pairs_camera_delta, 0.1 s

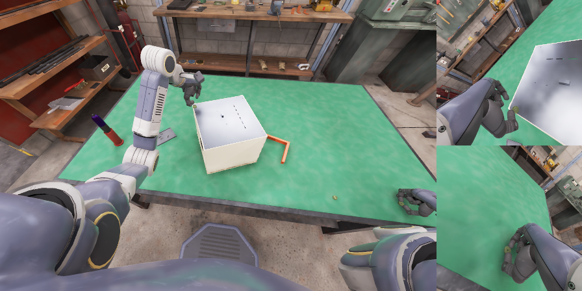R 745 239 593, 1 57 82, 12 -82 56, 4, tips 18 33 106, 18 59 108, 6 44 65, -10 41 58, -21 40 53. L -100 -186 615, 0 58 82, -38 76 -53, 13, tips 17 -27 106, 17 -67 108, 7 -44 74, -10 -40 66, -22 -39 60. Base. Camera 1381, 0 -58 -82

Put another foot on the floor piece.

R: position x=-1 y=-3 z=-5 rotation rx=+0.0 ry=+0.1 rz=+0.0 grip=-2 thumb thumb_x=-1 thumb_y=+0 thumb_z=+0 index index_x=+1 index_y=-3 index_z=-2 middle middle_x=+0 middle_y=+1 middle_z=+1 ring ring_x=-1 ring_y=+1 ring_z=+0 little little_x=+0 little_y=+0 little_z=+0 | L: position x=+0 y=+0 z=+0 grip=+1 thumb thumb_x=+0 thumb_y=+0 thumb_z=+1 index index_x=+0 index_y=-1 index_z=+0 middle middle_x=+0 middle_y=+0 middle_z=+0 ring ring_x=+0 ring_y=+0 ring_z=+0 little little_x=+0 little_y=+0 little_z=+0 | base forward=+0 left=+0 turn_left=+0.0
